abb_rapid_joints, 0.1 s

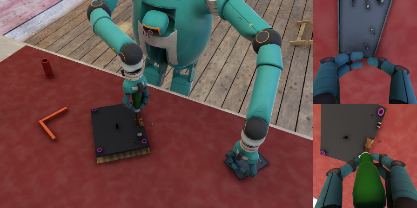R joints 100 8 -70 49 87 -89 -94, 518 106 176, -1 2 -100, -90 44 2, 17, tips 0 -17 145, 12 21 146, -12 13 146. L joints 81 68 -108 54 -60 57 57, 511 527 26, 0 0 -100, 44 90 0, 7, tips 0 13 129, 12 -12 131, -12 -12 130. Torso joints 475. Base. Camera 1147 494 918, -64 -31 -70, -44 90 1
T_ROB_R: MoveAbsJ [99.9,8.4,-70.5,49.0,86.6,-88.9,-93.6], vmax, fine, tool0;
T_ROB_R: g_MoveTo 17.0;
T_ROB_R: Set_thumb [0.0,-17.0,144.8];
T_ROB_R: Set_index [11.5,20.7,145.8];
T_ROB_R: Set_middle [-11.5,13.5,146.3];
T_ROB_L: MoveAbsJ [80.8,68.0,-107.7,53.5,-59.5,57.2,57.3], vmax, fine, tool0;
T_ROB_L: g_MoveTo 7.5;
T_ROB_L: Set_thumb [0.0,12.9,129.2];
T_ROB_L: Set_index [11.5,-11.8,130.6];
T_ROB_L: Set_middle [-11.5,-11.5,130.4];
Set_torso [474.8];
Set_base [0.0,0.0,0.0];

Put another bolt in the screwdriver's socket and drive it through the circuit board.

T_ROB_R: MoveAbsJ [99.9,8.4,-70.5,49.0,86.6,-88.8,-93.6], vmax, fine, tool0;
T_ROB_R: g_MoveTo 2.2;
T_ROB_R: Set_thumb [0.0,4.9,133.9];
T_ROB_R: Set_index [11.5,-2.2,136.0];
T_ROB_R: Set_middle [-11.5,4.3,143.2];
T_ROB_L: g_MoveTo 7.9;
T_ROB_L: Set_thumb [0.0,13.5,129.5];
T_ROB_L: Set_index [11.5,-12.0,130.8];
T_ROB_L: Set_middle [-11.5,-11.7,130.5];
Set_base [0.0,0.1,0.0];
